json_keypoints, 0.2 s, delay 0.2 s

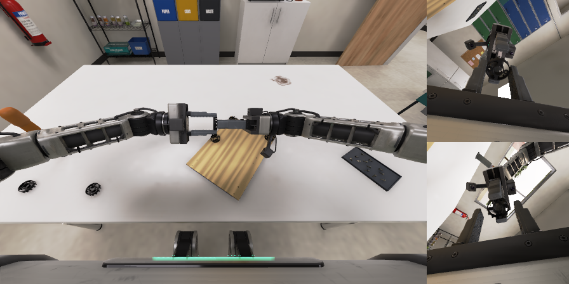R 410 -23 163, 1 100 0, -76 0 65, 53. L 410 1 164, 0 -100 0, 64 0 77, 37. Base. Head 0 52. Camera 115 0 455, 62 0 -79, 0 -100 0
{"right": {"points": [409.2, -143.2, 162.9, 437.9, -23.3, 139.4, 382.1, -23.1, 187.0]}, "left": {"points": [409.6, 121.1, 164.4, 428.0, 1.1, 186.1, 391.2, 1.2, 142.2]}, "base": [0.0, 0.0, 0.000], "head": [-0.002, 0.908]}

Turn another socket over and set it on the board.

{"right": {"points": [409.7, -134.5, 163.2, 438.3, -14.6, 139.8, 382.3, -14.4, 187.3]}, "left": {"points": [409.6, 121.0, 164.3, 424.6, 1.0, 182.0, 394.6, 1.1, 146.2]}, "base": [-0.2, 0.0, 0.000], "head": [0.000, 0.906]}
